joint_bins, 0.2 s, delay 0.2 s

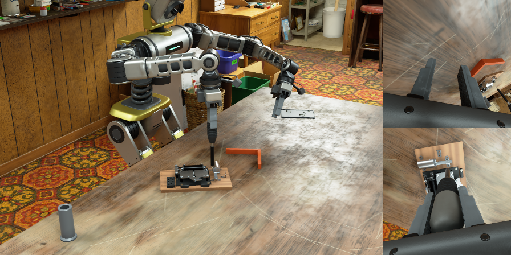R joints 104 58 -95 85 -83 96 -13, 489 -346 224, 3 3 -100, 65 -76 0, 32. L joints 65 51 -74 86 -72 66 60, 491 171 81, 2 -61 -79, 56 -65 51, 33. Torso joints 358. Base. Camera 1278 -1694 853, -50 78 -38, 84 53 -2

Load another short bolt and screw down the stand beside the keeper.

128 128 128 128 128 128 128 0 137 133 120 121 118 138 183 76 128 128 128 128
